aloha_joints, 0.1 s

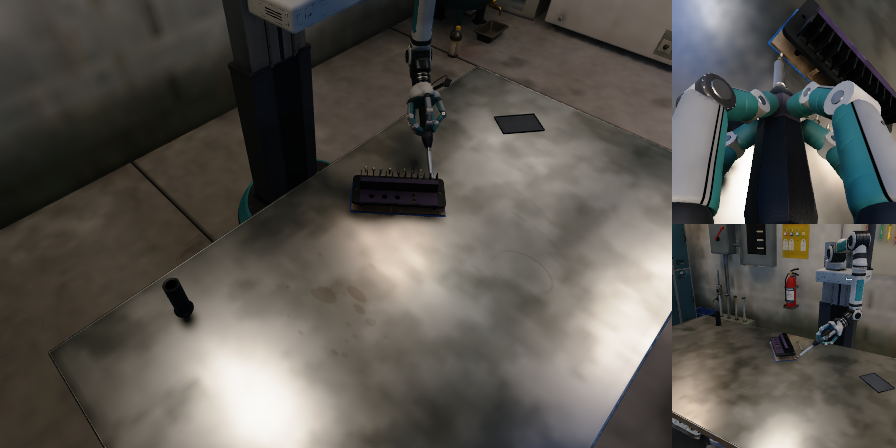R joints -37 68 111 -100 58 -74, 531 91 99, 63 -58 -52, -76 -60 -25, 27, tips 0 -21 143, 17 -6 144, 10 17 143, -15 18 144, -23 -7 144. Torso joints 832. Base. Camera 1103 -917 973, -45 46 -76, 73 69 -1
[-0.645, 1.188, 1.933, -1.744, 1.017, -1.293, 0.17, 0.000, -0.021, 0.143, 0.017, -0.006, 0.144, 0.010, 0.017, 0.143, -0.015, 0.018, 0.144, -0.023, -0.007, 0.144, 0.832, 0.000, 0.000, 0.000]

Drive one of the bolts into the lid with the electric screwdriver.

[-0.623, 1.186, 1.959, -1.805, 1.021, -1.268, 0.07, -0.003, 0.003, 0.126, -0.002, 0.004, 0.130, -0.005, -0.005, 0.125, 0.001, -0.020, 0.111, 0.015, 0.006, 0.112, 0.832, 0.000, 0.000, 0.000]
